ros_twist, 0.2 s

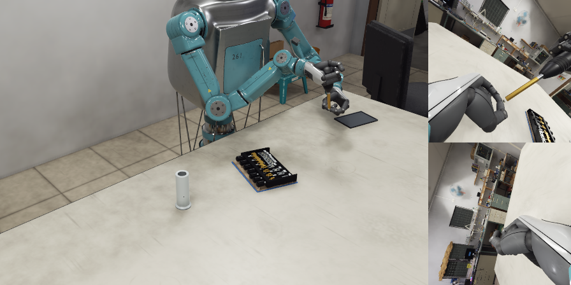R 574 36 314, 73 63 26, 67 -61 -43, 0, tips 36 63 103, 19 34 72, 5 33 71. L 496 82 122, 8 -96 -25, -99 -11 12, 0, tips 18 -41 105, 19 -53 107, 6 -45 63. Base. Camera 1350 -1232 823, -65 58 -48, 67 75 0

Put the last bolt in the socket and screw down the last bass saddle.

right_twist: {linear: {x: 0.000, y: 0.000, z: 0.000}, angular: {x: 0.00, y: 0.00, z: 0.00}}
right_gripper: {position: 0.000}
right_thumb: {thumb_x: 0.000, thumb_y: 0.000, thumb_z: 0.000}
right_index: {index_x: 0.000, index_y: 0.000, index_z: 0.000}
right_middle: {middle_x: 0.000, middle_y: 0.000, middle_z: 0.000}
left_twist: {linear: {x: 0.002, y: -0.011, z: 0.014}, angular: {x: -0.28, y: -0.20, z: -0.06}}
left_gripper: {position: 0.000}
left_thumb: {thumb_x: 0.000, thumb_y: 0.000, thumb_z: 0.000}
left_index: {index_x: 0.000, index_y: 0.000, index_z: 0.000}
left_middle: {middle_x: 0.000, middle_y: 0.000, middle_z: 0.000}
cmd_vel: {linear: {x: 0.000, y: 0.000}, angular: {z: 0.00}}
